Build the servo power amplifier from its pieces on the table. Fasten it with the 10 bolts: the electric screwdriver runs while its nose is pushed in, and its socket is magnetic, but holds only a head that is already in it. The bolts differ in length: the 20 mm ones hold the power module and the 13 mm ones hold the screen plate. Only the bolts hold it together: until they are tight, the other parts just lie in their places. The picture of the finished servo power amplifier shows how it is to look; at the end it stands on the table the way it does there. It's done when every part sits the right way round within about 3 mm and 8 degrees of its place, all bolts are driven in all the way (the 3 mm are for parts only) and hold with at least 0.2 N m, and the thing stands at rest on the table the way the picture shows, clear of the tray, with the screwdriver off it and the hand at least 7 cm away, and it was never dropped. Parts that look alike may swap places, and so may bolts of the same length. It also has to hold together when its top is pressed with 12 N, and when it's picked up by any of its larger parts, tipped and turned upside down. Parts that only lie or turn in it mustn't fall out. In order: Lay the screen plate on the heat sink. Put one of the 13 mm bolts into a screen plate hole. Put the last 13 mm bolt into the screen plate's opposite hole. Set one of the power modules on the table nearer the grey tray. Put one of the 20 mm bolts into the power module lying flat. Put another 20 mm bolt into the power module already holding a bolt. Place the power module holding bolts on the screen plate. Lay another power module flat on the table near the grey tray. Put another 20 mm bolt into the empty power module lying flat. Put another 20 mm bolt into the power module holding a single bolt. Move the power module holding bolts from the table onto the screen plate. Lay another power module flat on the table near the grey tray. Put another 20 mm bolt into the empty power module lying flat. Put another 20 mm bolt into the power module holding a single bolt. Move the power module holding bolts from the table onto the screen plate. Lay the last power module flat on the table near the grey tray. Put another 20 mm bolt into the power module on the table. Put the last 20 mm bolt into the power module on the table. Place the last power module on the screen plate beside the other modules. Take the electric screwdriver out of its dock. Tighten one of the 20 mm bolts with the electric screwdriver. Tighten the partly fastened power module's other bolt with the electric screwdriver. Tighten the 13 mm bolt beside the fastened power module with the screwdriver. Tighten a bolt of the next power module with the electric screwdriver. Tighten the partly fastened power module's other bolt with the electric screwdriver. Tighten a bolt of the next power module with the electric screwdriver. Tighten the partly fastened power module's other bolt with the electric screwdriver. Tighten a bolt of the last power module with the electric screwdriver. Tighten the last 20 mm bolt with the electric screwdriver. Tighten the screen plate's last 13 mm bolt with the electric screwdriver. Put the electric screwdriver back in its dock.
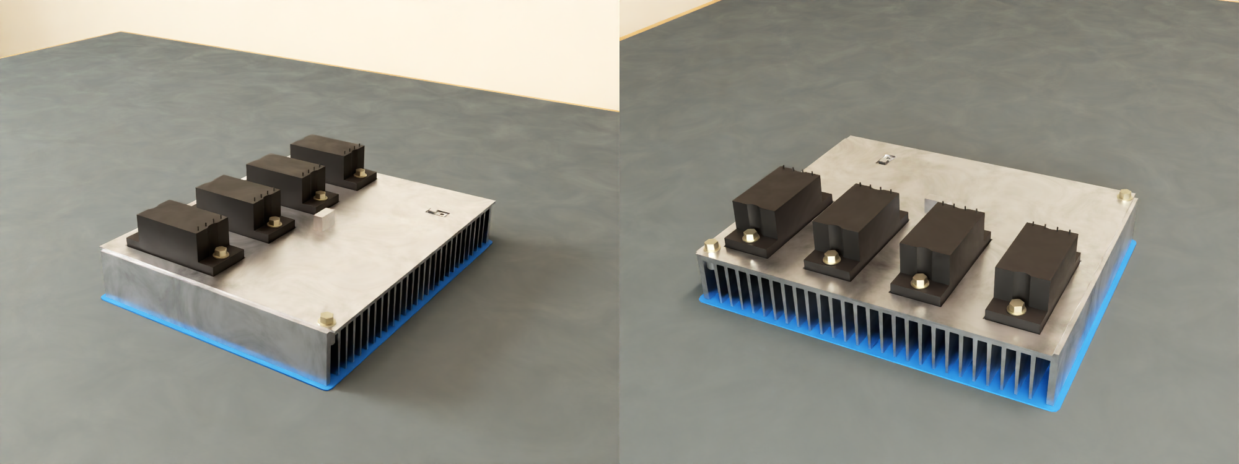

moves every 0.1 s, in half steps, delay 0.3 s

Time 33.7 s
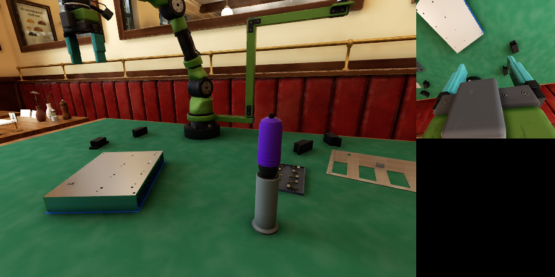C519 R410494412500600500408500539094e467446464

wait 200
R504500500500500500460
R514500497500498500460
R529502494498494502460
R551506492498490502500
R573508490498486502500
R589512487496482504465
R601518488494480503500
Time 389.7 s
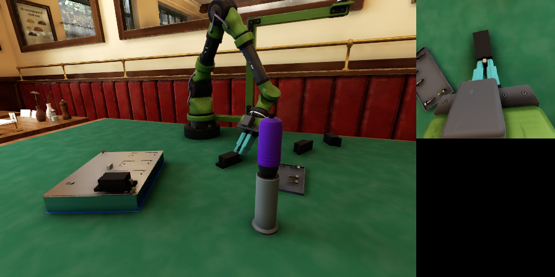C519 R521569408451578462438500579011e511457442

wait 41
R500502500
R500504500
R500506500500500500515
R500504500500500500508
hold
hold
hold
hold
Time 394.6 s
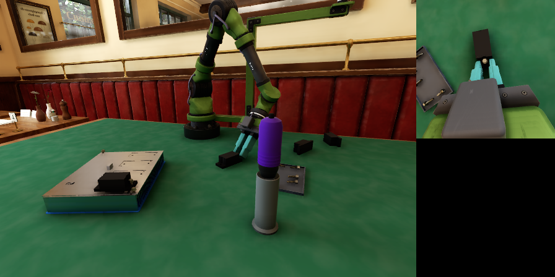C519 R521570408451578462438500579025e511458442

hold
R500496500
R500494500
R500488502
R502480502
R506474500504498502500
R510470497508494505500
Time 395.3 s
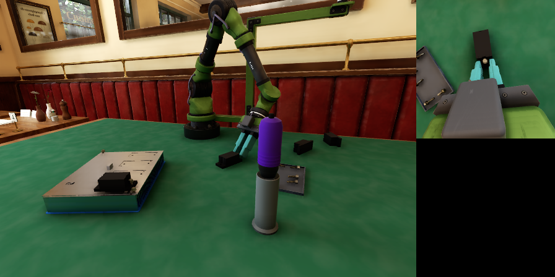C519 R521569408451578462438500579019e511457442

R513470489517484507500
R518476481527474510505
R524482474535468515500
R527486468541462517500
R527490466543458516500
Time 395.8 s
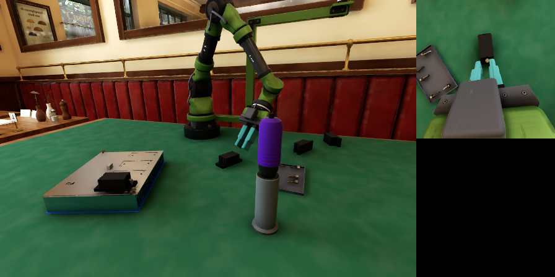C519 R523562407451579464434492575019e508454446

R525496466543458514500
R525498468545458512500
R525498468545456512500
R527498468545454510500
R527500468546456508500
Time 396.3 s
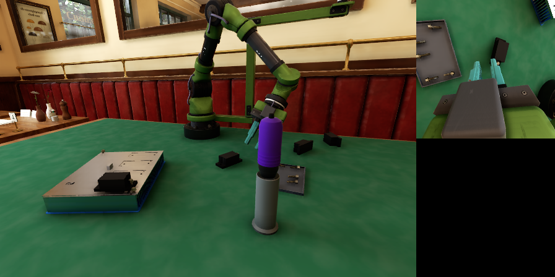C519 R530559399450583477417460539024e508458439

R527500468544456508500
R527502468544454506500
R529504468546456504500
R529506468546456502500
R531506468544456500500
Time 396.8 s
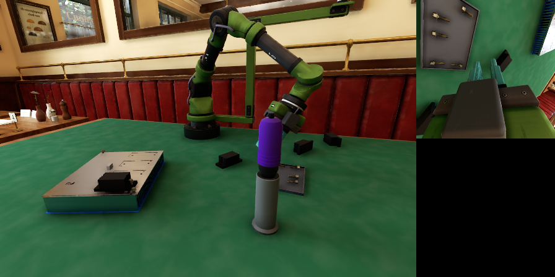C519 R537558390448585493417447483024e512467431

R531508468544456498500
R531510470546456498500
R529510468545456496500
R527512470541460495500
R522512474537466495500
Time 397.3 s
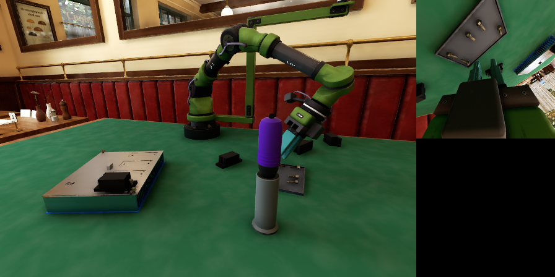C519 R545560382447584508435465432024e521482423

R517510483526476496500
R513506491516484495500
R506504495
R502502496502496498500
R500500498
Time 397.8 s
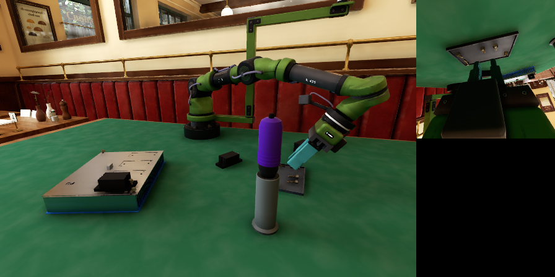C519 R552563375445581520460496408024e533505422

hold
hold
hold
hold
hold
hold
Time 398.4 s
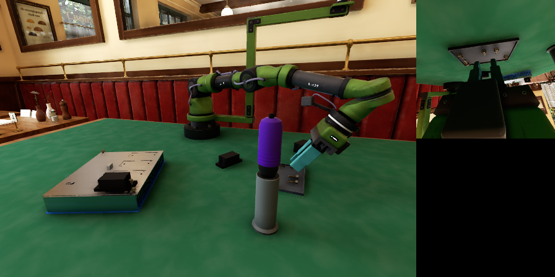C519 R553563374445581521464500407024e534510422

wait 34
R500500500500500500495
R500504500
R500510500
R498516500500500500505
R498524502
R498524502
R500518500
R500512500500502500500
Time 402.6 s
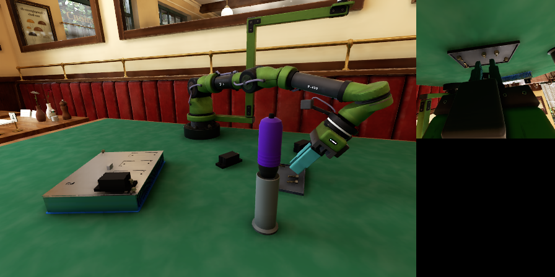C519 R552566374445581521464500407019e534510421

R500508500
hold
hold
R502500500500500500481
hold
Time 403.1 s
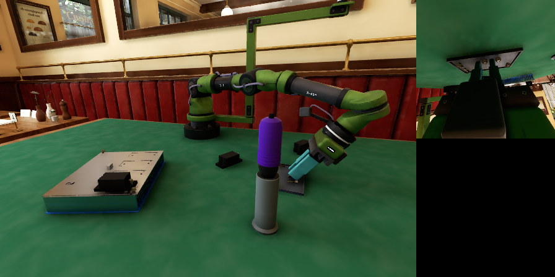C519 R552570374445581521463500407019e534512421

hold
hold
hold
hold
hold
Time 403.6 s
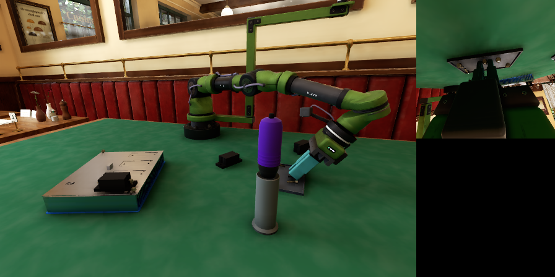C519 R552570374445581521463500407011e534512421

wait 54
R498498500
R498494500
R498484500
R494474502502498498500
R482468505509496491500
R469466508516492481500
R455466512523488470500e410406477
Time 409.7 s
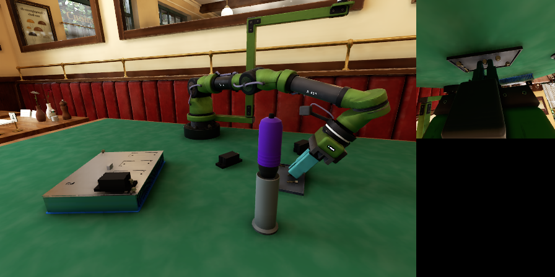C519 R552568374445581521463500407011e534511421

R440468519527484460500
R434472523528480452500
R432478525526478448500
R434482525524476446500
R436484527520476445500
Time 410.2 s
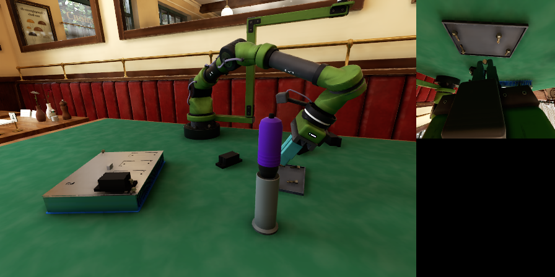C519 R542559377461587531475522406011e515489417

R440486527513476445500
R442490527509478443500
R444492528505478442500
R446494528499478442500e387502531
R448496526493478441500
